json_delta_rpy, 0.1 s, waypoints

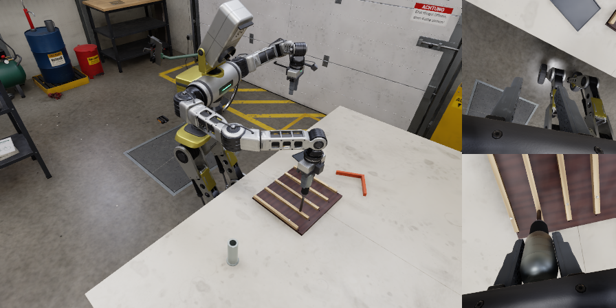R 597 -185 202, 0 0 -100, 28 96 0, 36. L 330 291 320, 0 1 -100, 1 -100 -1, 44. Base. Camera 769 -1037 1011, -40 66 -63, 85 52 0

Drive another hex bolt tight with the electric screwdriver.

{"right": {"position": {"x": 0.1, "y": 1.1, "z": -6.2}, "rotation": {"roll": -0.4, "pitch": 0.4, "yaw": -0.1}, "grip": 0.23}, "left": {"position": {"x": 0.9, "y": -0.2, "z": -0.2}}}
